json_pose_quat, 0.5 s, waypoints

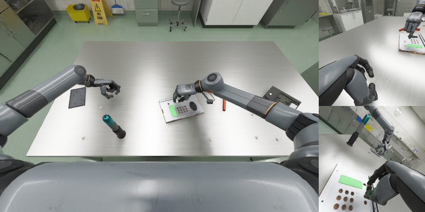R 498 -105 60, 5 28 -96, 9 96 28, 3, tips 17 31 124, 25 59 125, 6 44 67, -13 42 60. L 522 261 70, -36 -33 -87, -81 58 12, 5, tips 17 -31 108, 25 -61 109, 6 -44 74, -13 -40 66. Base. Head 0 60. Camera 117 0 648, 50 0 -87, 0 -100 0
{"right": {"position": [0.498, -0.105, 0.060], "rotation": [0.016, 0.045, 0.989, 0.141], "gripper": 0.003, "thumb": [0.017, 0.031, 0.124], "index": [0.025, 0.059, 0.125], "middle": [0.006, 0.044, 0.067], "ring": [-0.013, 0.042, 0.060]}, "left": {"position": [0.522, 0.261, 0.070], "rotation": [0.245, 0.456, -0.853, 0.062], "gripper": 0.005, "thumb": [0.017, -0.031, 0.108], "index": [0.025, -0.061, 0.109], "middle": [0.006, -0.044, 0.074], "ring": [-0.013, -0.040, 0.066]}, "base": [0.000, 0.000, 0.000], "head": [-0.002, 1.046]}

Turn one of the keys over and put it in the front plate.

{"right": {"position": [0.512, -0.100, 0.051], "rotation": [0.005, 0.015, 1.000, 0.012], "gripper": 0.000, "thumb": [0.018, 0.037, 0.122], "index": [0.025, 0.054, 0.124], "ring": [-0.013, 0.041, 0.060]}, "left": {"position": [0.533, 0.330, 0.052], "rotation": [0.035, 0.394, -0.918, 0.009], "ring": [-0.013, -0.040, 0.067]}, "head": [-0.004, 1.046]}
